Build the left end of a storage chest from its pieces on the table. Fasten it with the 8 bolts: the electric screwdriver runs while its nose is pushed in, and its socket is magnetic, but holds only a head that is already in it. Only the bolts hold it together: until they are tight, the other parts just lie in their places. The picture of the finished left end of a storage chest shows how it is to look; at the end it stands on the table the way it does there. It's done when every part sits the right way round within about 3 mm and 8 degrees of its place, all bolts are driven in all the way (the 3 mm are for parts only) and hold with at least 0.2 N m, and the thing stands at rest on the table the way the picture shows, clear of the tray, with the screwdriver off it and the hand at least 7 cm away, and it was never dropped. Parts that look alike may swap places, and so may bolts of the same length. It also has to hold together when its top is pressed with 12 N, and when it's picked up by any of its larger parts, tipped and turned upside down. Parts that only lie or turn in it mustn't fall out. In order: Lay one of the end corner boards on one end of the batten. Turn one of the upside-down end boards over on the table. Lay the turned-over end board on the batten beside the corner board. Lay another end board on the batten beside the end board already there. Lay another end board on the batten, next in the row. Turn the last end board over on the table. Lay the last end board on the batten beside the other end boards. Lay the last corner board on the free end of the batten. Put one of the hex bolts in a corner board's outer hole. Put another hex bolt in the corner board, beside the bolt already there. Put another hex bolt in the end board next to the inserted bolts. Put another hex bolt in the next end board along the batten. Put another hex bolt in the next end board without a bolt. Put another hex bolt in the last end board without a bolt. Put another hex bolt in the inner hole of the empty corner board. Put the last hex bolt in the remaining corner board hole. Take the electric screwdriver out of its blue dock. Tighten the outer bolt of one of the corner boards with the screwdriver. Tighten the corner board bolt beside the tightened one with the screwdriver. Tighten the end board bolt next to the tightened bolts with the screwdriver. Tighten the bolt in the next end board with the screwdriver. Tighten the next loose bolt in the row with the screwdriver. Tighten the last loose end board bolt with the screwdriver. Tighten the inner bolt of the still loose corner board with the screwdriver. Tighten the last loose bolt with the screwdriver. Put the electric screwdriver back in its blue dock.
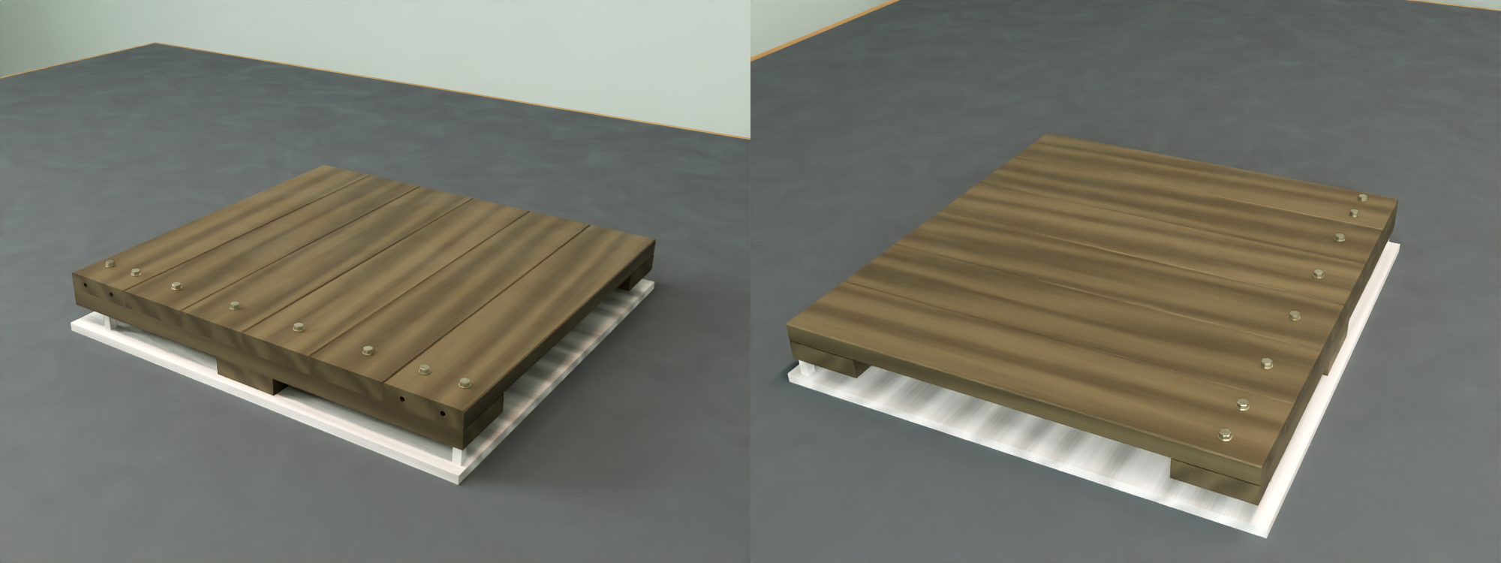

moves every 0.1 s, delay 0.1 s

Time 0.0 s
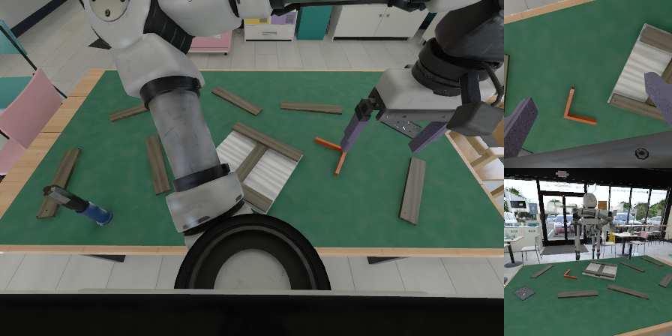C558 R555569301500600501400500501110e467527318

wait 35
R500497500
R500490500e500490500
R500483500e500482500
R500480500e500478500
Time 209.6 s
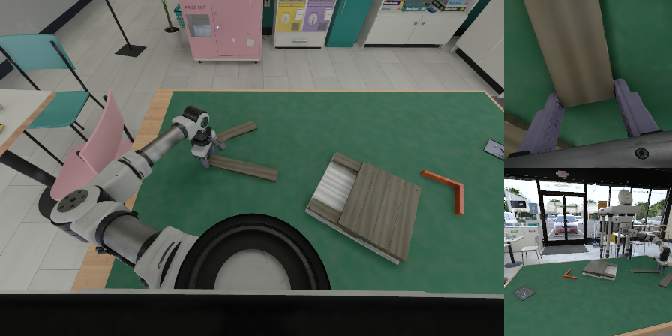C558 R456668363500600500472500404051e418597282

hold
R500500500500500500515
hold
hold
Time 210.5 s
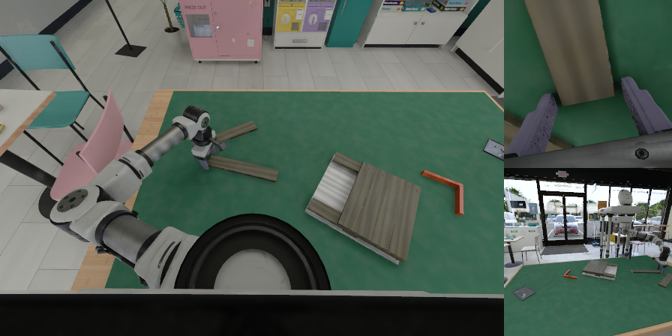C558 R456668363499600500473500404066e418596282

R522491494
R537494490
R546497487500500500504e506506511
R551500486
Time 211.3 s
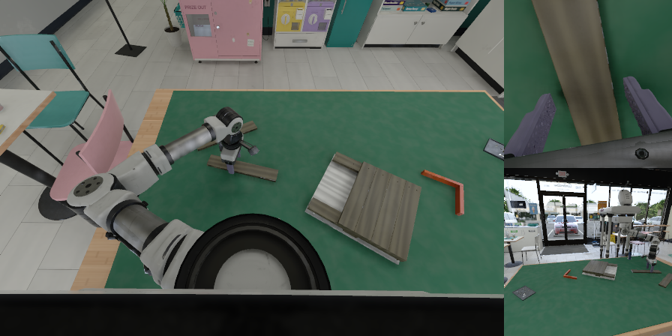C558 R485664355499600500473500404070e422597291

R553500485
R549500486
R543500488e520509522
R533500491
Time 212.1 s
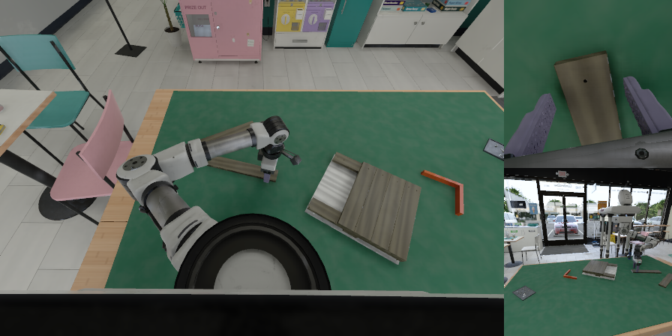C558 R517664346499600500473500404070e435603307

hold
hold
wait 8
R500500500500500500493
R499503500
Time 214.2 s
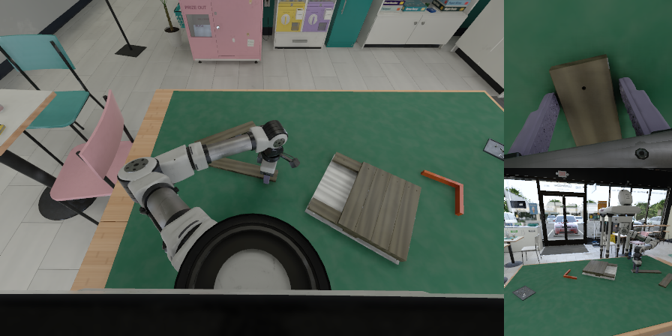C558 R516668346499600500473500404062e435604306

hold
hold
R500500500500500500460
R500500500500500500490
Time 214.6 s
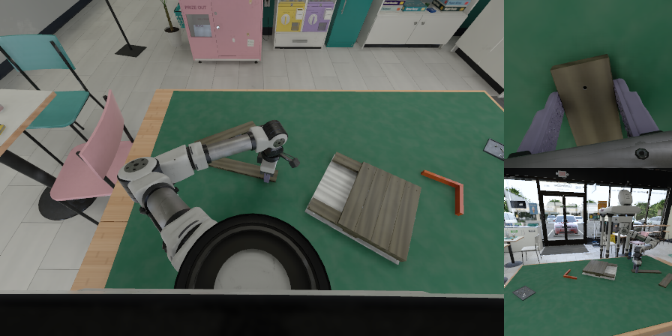C558 R516668346499600500473500404051e435604306

R500500500500500500490
R500500500500500500490
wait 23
R500496500
R500491500
R500479500
R500467500e499488504
R506458501500497500500
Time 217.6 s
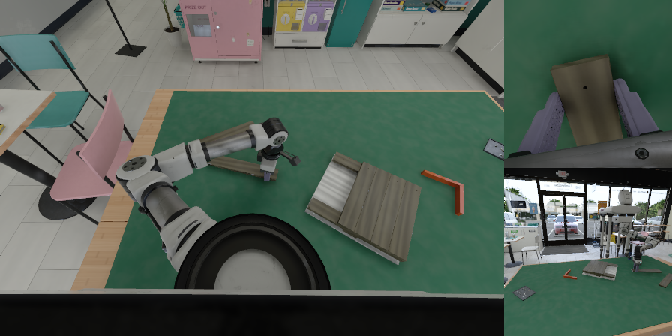C558 R516664346499600500473500404051e435602306

R515455502500493500500
R530465503500486500500
R544481504500479500500
R553495505500474500500
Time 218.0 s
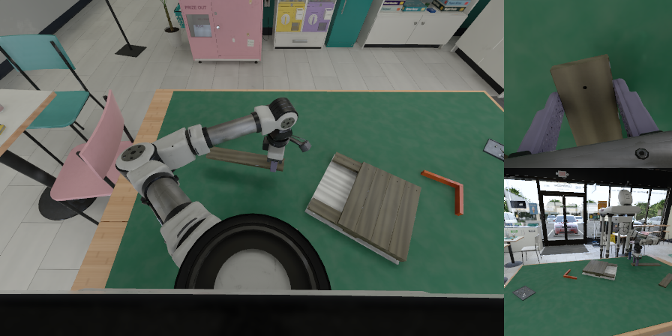C558 R522648347500600500483500402051e438597312

R555499505500473500500e548508532
R555500506500473500500
R555500506500473500500
R554500507501473500500
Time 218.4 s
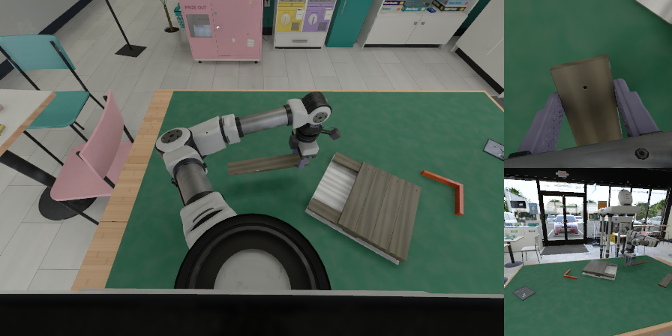C558 R544646349500600499520499402051e457599325

R554500507501473500500
R555500506501473500500e552504515
R555500505501473499500
R554500505501474499500
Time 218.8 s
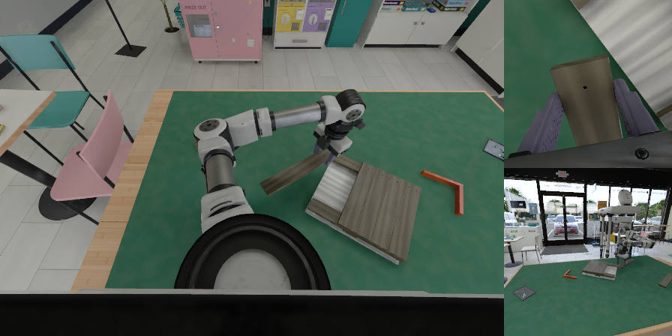C558 R566646352500600499556499417051e478600333

R551500505500475500500
R543502505500478500500
R535505504501482500500
R522512503501489500500
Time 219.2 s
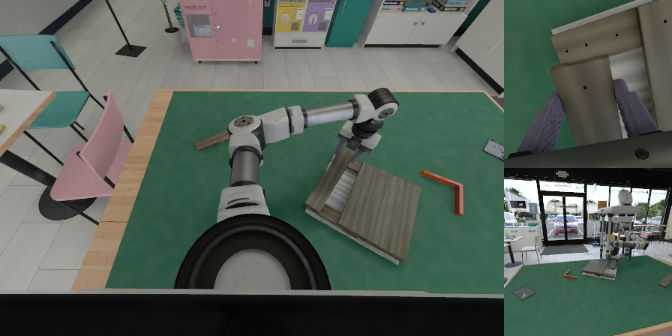C558 R587647354500600499581500441051e498600336

R512520501500495500500
R504523500
R500518500500499500500
R499510500
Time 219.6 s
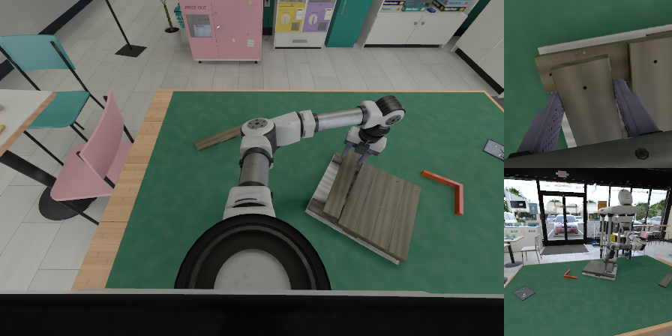C558 R593654354500600500587500450051e504602335

R499504499
hold
R500500500
hold
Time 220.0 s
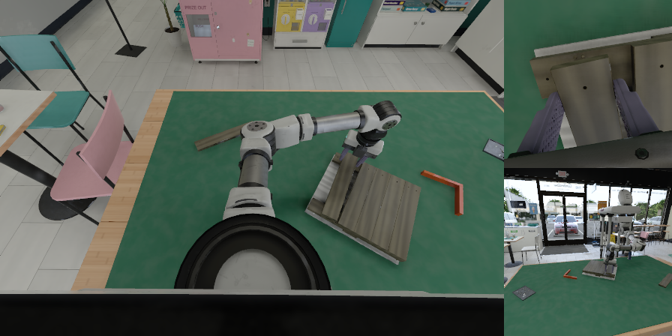C558 R593657354500600500587500451051e504603335

hold
hold
R500499500499500500500
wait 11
R501502499500500500500
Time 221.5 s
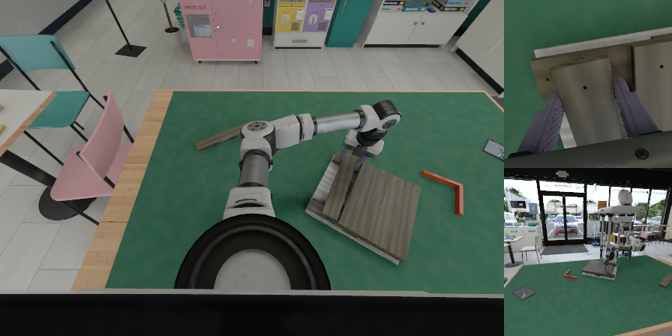C558 R593657354500600500587500451051e504603335

R502504499
R503505498
R504504498
R503504498
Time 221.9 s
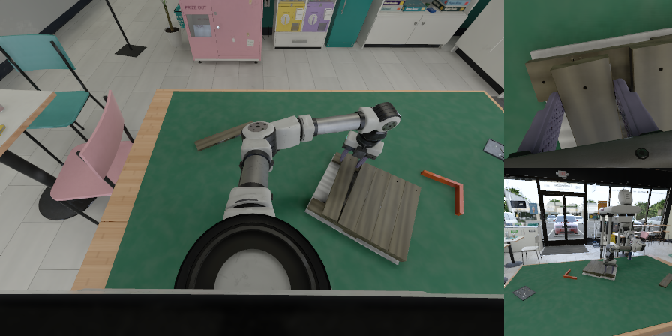C558 R594658354501600500587500451051e505604335

R501504499
R500504500500500499500
R500504500
hold
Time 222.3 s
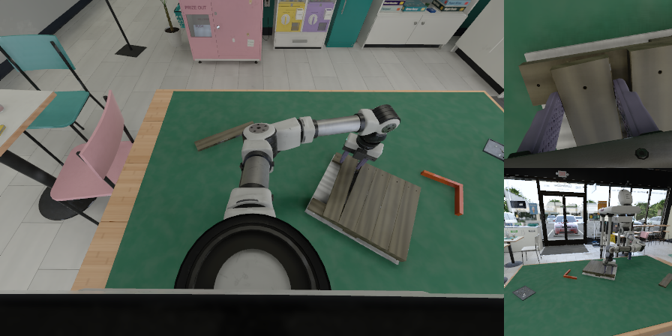C558 R594660354501600500587499451051e505605334

hold
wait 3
R500501500501500500514
R500501500501500500505
hold
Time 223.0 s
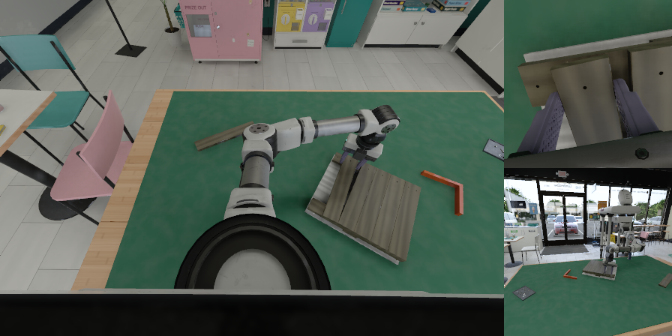C558 R594660354501600500587499451051e505605334

hold
R500500500
hold
R500499500500500498500
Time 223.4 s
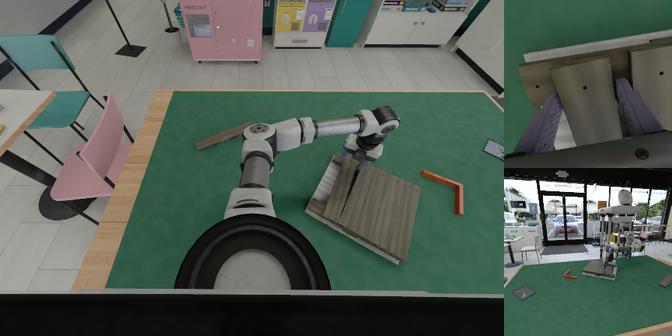C558 R594660353501600500587499451056e505605334

R500498501498501496500
R501497501495501493500
R502496502493501490500
R503496501493502490500
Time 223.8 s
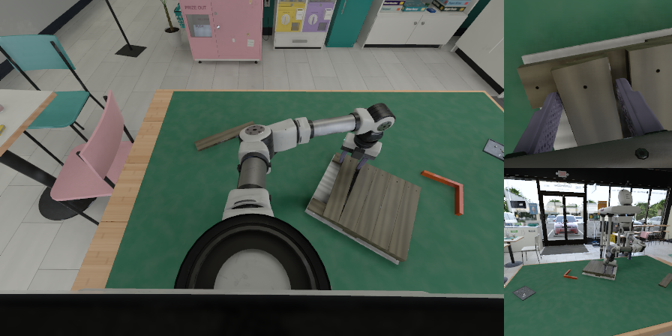C558 R595660354508600496586491450056e503606334

R504497499496502494500
R506499496498502497500e502506498
R507501495500503499500
R506501496
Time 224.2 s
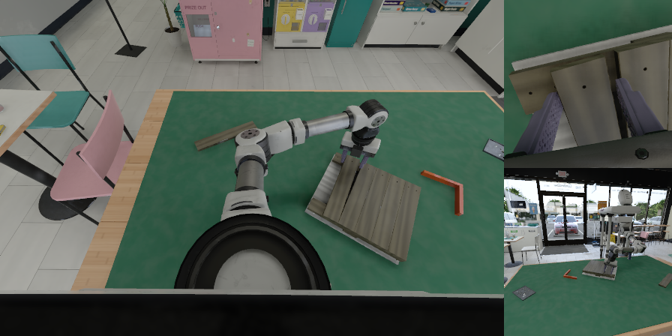C558 R597658353516598490584482448056e500609333

R504499497500502500500
R503499497
R503500498500501500500
hold
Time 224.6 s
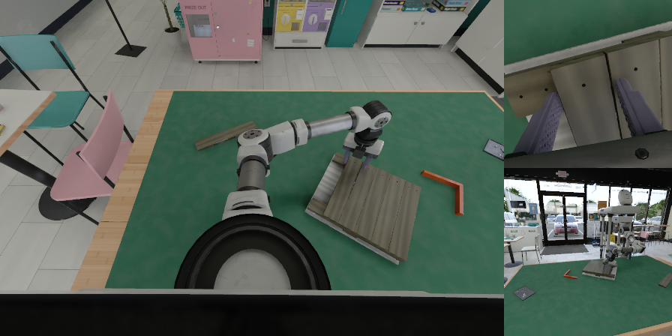C558 R598658352515598490582482446056e502609333

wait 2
R499500501
hold
R499500501
hold
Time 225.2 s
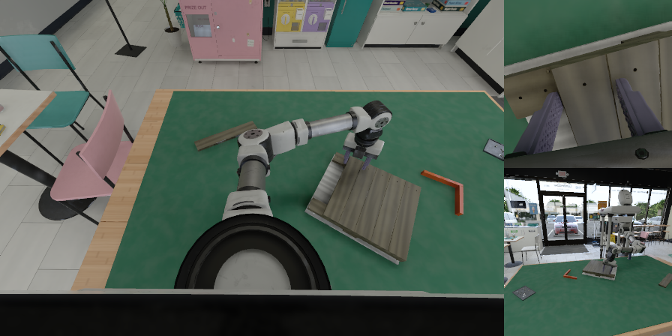C558 R598658352515598490582482446056e502609333

hold
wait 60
R500497500501500502500
R500493500502500504500
R497485501505501507500
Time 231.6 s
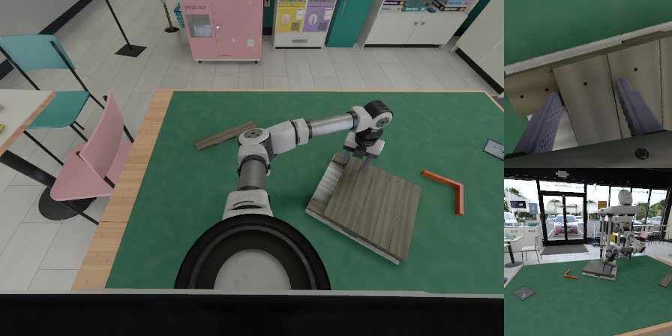C558 R598658352514599491582484446056e502608333

R492478504507501511500
R480479512507503510500
R465489521504505506503
R453497528501507502500
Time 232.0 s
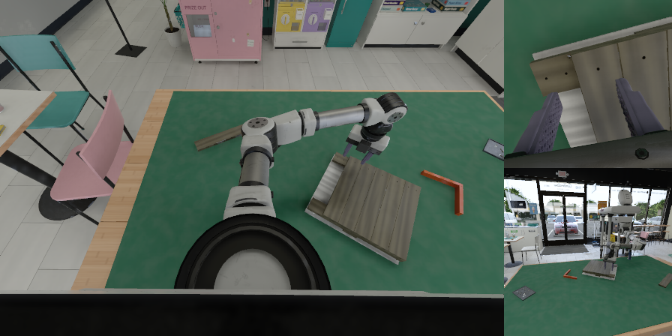C558 R593650355501600499582499443056e505601336

R450499529500508501506
R450500529500508500500
R451500528500507500503e463501495
R450500529500507500500
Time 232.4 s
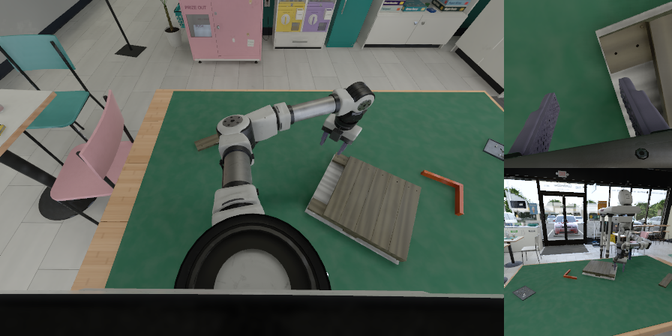C558 R573650367501600500575499434065e489599336

R451501529500507501500
R451501529500508501500
R452500529500508500505
R451499529500507500500
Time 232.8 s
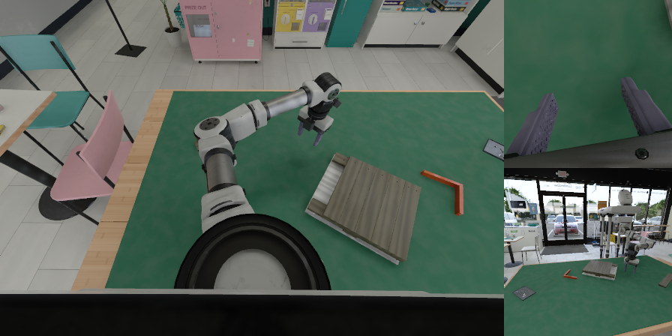C558 R553650378500600500568500426070e476598333

R450500528500507500500
R450500528500507500500e479497493
R450500529500507500500
R451500530500507501500
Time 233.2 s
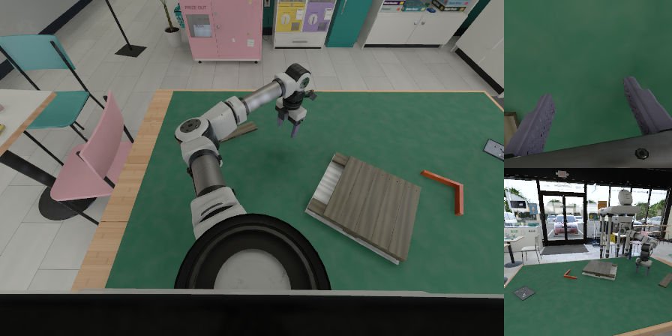C558 R533650390500600499560499420070e465596330

R450500530500508501505
R451499529500508500500
R451499528500507500500
R456501526500506500500
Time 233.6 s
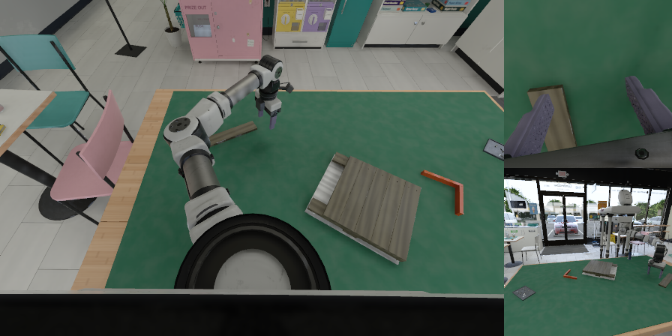C558 R513650402500600499551499414075e460593328

R462503522501506501497
R474510516
R485519509500502500500
R494523504500501500507
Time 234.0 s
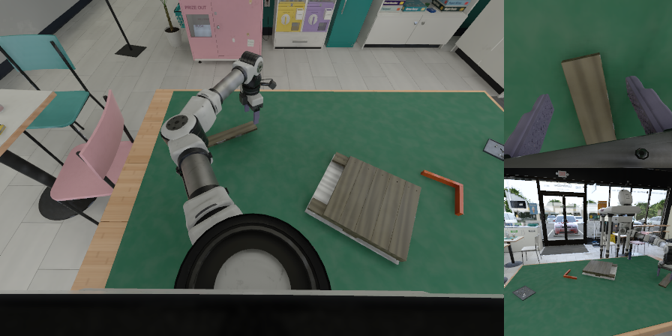C558 R499652410500600499545500411075e459591328

R498520501
R500512500
hold
hold
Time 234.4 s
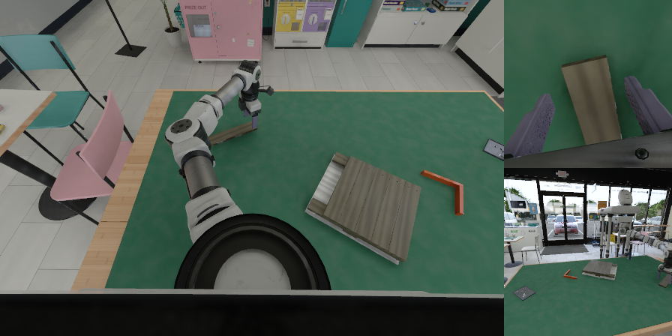C558 R498659411499600499544500410072e460595328

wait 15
R500500500500500500495
R498504499
R495509497500500500491
R494514497
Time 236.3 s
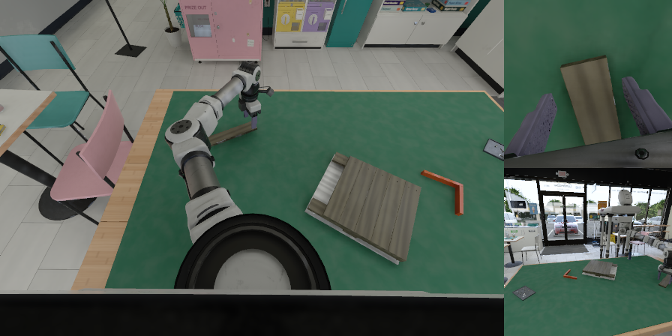C558 R497660410499600499544500410063e460595328

R495516498
R497516499
R498514499e501510498
R500509499
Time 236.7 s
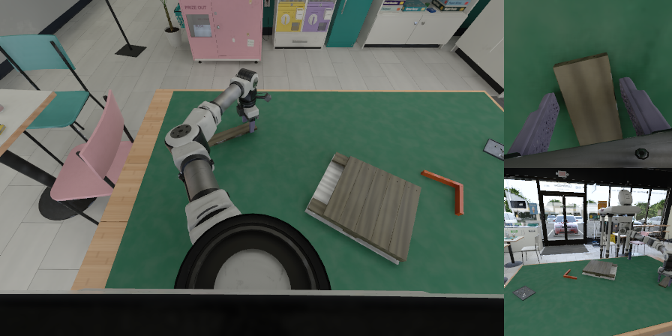C558 R496667410499600499544500410063e459598327

R500504500500500500503
R500500500
R500500500500500500460
R500500500500500500460
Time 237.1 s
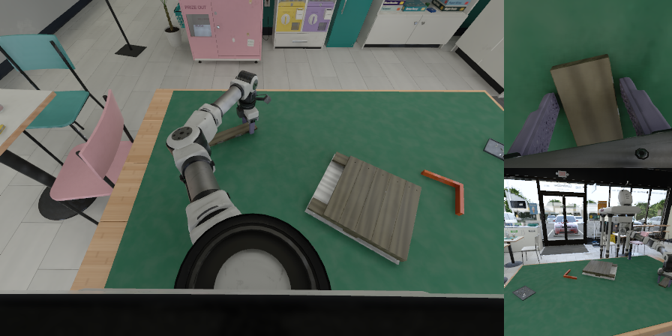C558 R496668409499600499544500410063e460599327

R500500500500500500460
R500500500500500500460
R500500500500500500460
R500500500500500500490
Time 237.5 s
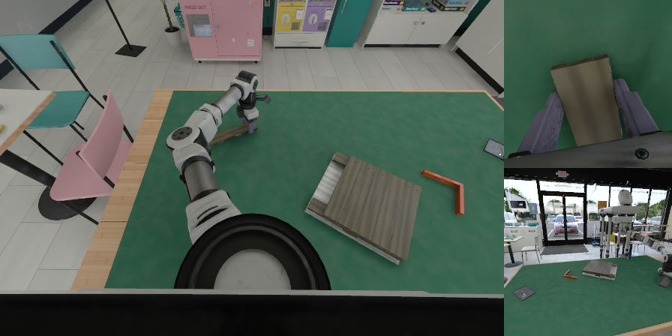C558 R496668409499600499544500410051e460599327

R500500500500500500490
R500500500500500500490
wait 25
R500497500
R500492500
R500483500
R500470500
R502460497500502500500
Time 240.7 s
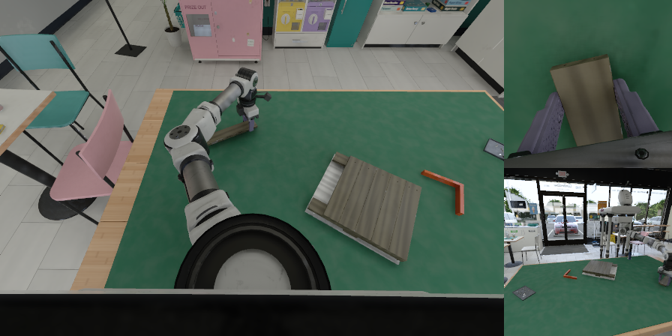C558 R496663409500600500544500410051e459598327

R506454490500508500500
R512459480499516501500
R519475470499525501500
R524491463499531500500
